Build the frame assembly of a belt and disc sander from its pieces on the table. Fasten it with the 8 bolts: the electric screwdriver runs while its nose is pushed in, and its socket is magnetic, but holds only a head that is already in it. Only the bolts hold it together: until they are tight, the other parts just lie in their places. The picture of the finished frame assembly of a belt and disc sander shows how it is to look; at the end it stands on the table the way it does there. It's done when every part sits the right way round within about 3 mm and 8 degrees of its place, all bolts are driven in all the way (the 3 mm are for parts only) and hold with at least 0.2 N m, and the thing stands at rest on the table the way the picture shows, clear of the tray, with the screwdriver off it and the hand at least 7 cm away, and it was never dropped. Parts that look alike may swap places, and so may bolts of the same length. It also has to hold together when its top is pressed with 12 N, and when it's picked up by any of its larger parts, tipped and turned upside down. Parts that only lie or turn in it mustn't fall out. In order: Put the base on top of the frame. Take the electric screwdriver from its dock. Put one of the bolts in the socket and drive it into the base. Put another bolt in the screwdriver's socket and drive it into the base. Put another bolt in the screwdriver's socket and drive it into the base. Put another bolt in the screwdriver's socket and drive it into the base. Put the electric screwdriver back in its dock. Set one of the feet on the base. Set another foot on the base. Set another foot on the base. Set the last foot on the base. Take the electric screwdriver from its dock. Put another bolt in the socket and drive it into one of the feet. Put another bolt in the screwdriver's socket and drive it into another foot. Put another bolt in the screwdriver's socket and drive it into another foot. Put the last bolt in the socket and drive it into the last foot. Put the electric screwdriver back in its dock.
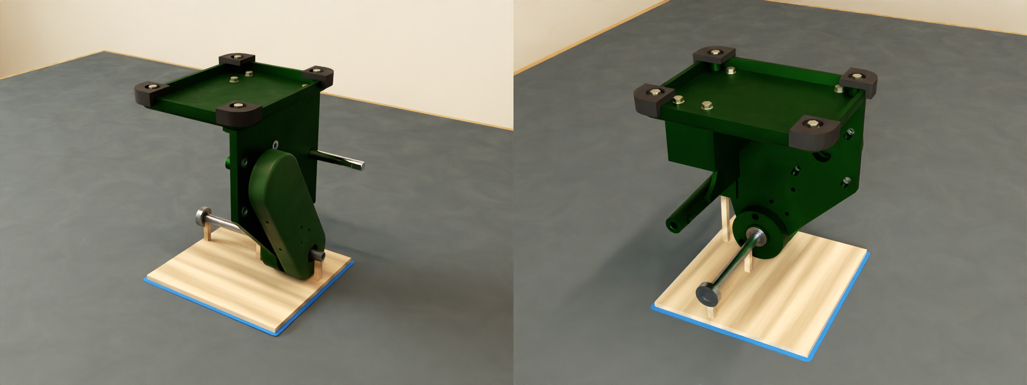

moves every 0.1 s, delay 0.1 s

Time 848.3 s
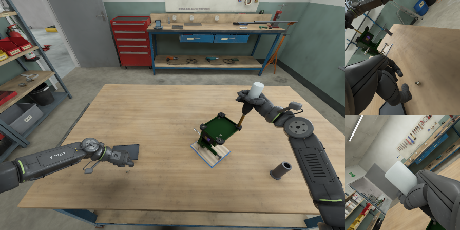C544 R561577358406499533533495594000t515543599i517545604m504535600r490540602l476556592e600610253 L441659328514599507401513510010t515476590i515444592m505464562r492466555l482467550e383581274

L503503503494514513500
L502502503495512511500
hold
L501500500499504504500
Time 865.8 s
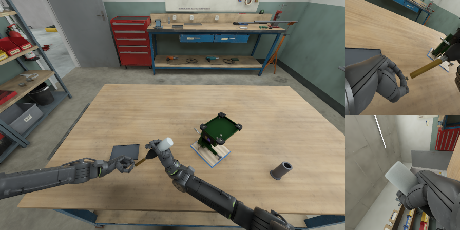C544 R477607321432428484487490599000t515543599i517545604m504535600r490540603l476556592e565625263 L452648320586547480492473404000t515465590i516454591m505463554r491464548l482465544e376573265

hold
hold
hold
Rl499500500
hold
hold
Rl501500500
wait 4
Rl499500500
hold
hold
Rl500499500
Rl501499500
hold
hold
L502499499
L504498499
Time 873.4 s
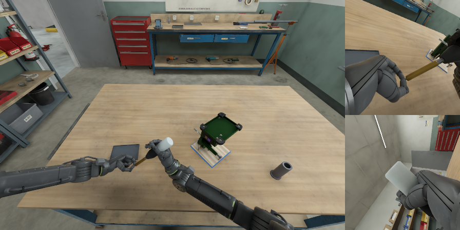C544 R477607321432428484488490599000t515543599i517545604m504535600r489542603l475556592e565625263 L454647320586547480492473404000t515465590i516454591m505463554r491464548l482465544e376573265

Rr501497498
Rr501495498l501500500
Rr500497499 L502499499
Rr500500501l501499500 Lt500499499i500501499
Lt500501500i500499500
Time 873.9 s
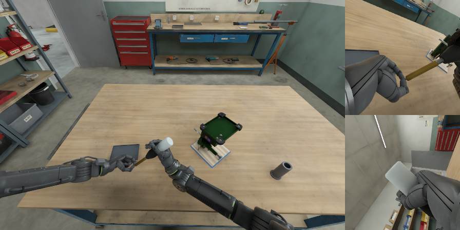C544 R477607321432428484488490599000t515543599i517545604m504535600r490539602l476557592e565625263 L454647320586547480492473404000t515465590i516454591m505463554r491464548l482465544e376573265

Rr500501501
L499499499
R502497499 L496499499t500502500i500499500
R504496499 L491499499t500507500i499494500m500501504r500500502l500500502
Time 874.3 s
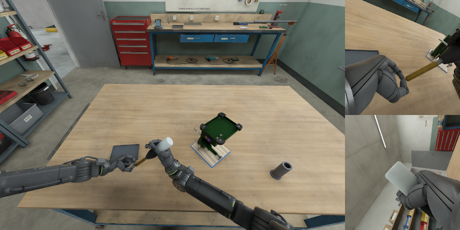C544 R477607321432428484487490599000t515543599i517545604m504535600r490541603l476556592e565625263 L454646320586547480492473404000t515466590i516453591m505463554r491464548l482465544e376573265

R509490502500501499500l499500500 L487498499502501501500i499495500m500500505r500500503l501502504
R515483507500502497500r500499499 L484497499504502503500t500505501m500501506r500500504
R523475513500503495500 L482495499508503506500t500503501m500500505l500500503
R530468518499505492500l501500500 L482492499511504508500m500500503r500502503l500500502
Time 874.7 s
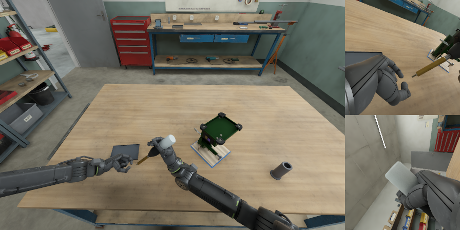C544 R481602324430430485489490599000t515543599i517545604m504535600r489540603l475556592e570623263 L448646320584550480492476403004t515473590i515448591m505464560r491465552l482467548e375571263

R537461523499506490500r500498499 L484489498514506510500r500502503
R540457527498508488500 L484487497516507512500l500500501
R543454530498509487500 L485486497517508513500m500500501l500500501
R544453532498509487500r501500500 L484486497518508513500r500500501
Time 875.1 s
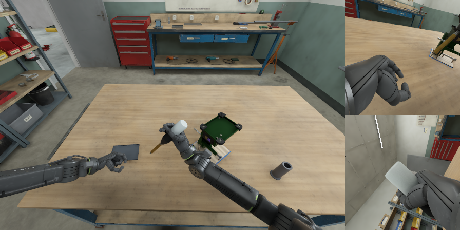C544 R493590333420440493496493600000t515543599i517545604m504535600r489539602l476557592e582618263 L442642320576564484486492401006t515474591i515448591m506464562r491467555l482467549e372567258

R543452532498509487500l499500500 L485486497518508513500
R542453532498509487500 L486487496518508513500
R541456531498509486500r500499500 L486487497518508513500
R542459531498510486500i498471482l501499500 L486487496518508513500
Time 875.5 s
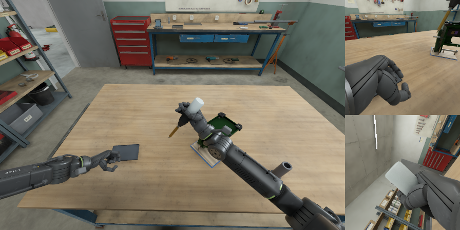C544 R507575345412453503505496600000t515543599i517545604m504535600r490540602l475557592e592611266 L437638320564577493477510403006t515474591i515448591m506464562r491467555l482467550e369563252

R545466532497510486500 L486487497518508513500
R549474533497511485500r500498499 L486487496517508514500
R551483535497511484500 L486486496518508514500
R552491536497511483500 L486487496518508514500
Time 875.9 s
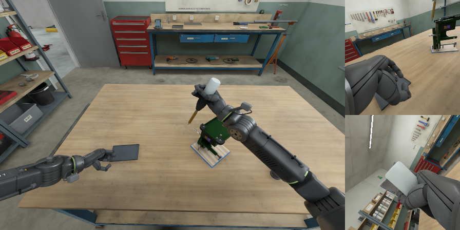C544 R522566357406470514516497599000t515543599i518545605m504534600r490539602l476556592e602598270 L431634319550586505465525410006t515474591i515448591m506464562r491467555l482467550e368561245

R553496536497511483500i498471481 L486487496518508513500
R553499536497511484500 L485488497518508513500
R550502533498511485500r500499500 L486488497517508513500
R544505528498509487500 L486489496517507512500
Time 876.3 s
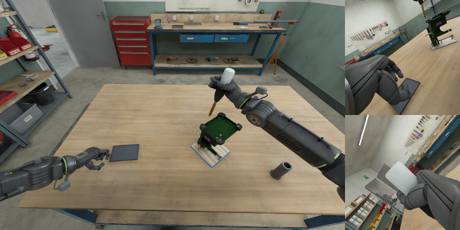C544 R538567370404487527527496596000t515543599i518545605m504534600r490539602l476556592e611581272 L426630319537591519452536420006t515474591i515448591m506464562r491467555l482467550e367558239

R532507520498507490500 L487491496515506511500
R521508512499505493500r500501500l499500500 L489492497513506509500
R511507506499503496500 L492495497509504506500
Rr501500500
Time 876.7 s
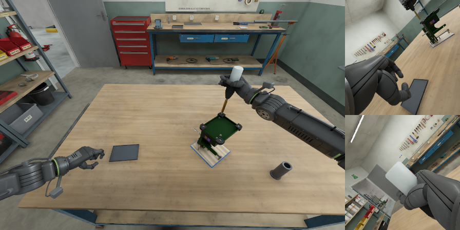C544 R547570376406496533533495594000t515543599i518545605m504534600r489540602l475556592e613574273 L422627318529591531443542430006t515474591i515448591m506464562r491467555l482467550e367557235

Rr501498499l501500500
Rl501499500
L500499499
Rr499500500
R499498498500500499500
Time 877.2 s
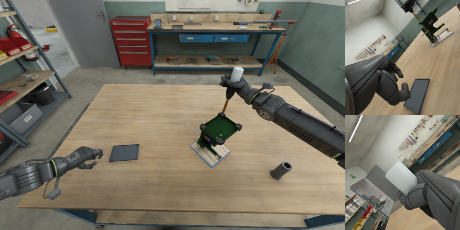C544 R548571376406497533533495594000t515543599i518545605m504534600r490539602l476556592e613574273 L421627318528590532442543431006t515474591i515448591m506464562r491467555l482467550e367557234

hold
Rr501499500
R500499498r501498500
hold
Rr500499500
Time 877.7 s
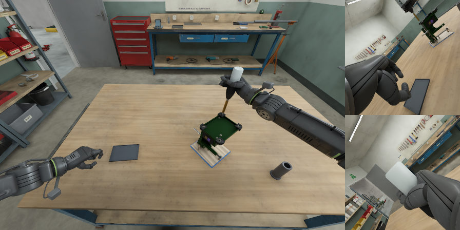C544 R548571376406497533533495594000t515543599i518545605m504534600r490539603l476556592e613574273 L421627318528590532442543431006t515474591i515448591m506464562r491467555l482467550e367557234

Rr500501500
hold
hold
Rr500498499
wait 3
Rr500499500
R499499498
R499500498l499500500
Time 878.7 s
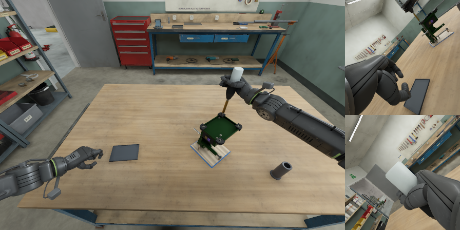C544 R548571376406497533533495594000t515543599i518545605m504534600r489539602l476556592e613574273 L421627318528590532442543431006t515474591i515448591m506464562r491467555l482467550e367557234

R499501498r500500501
R499502498
Rr500501500l501500500
R499500499500501499500
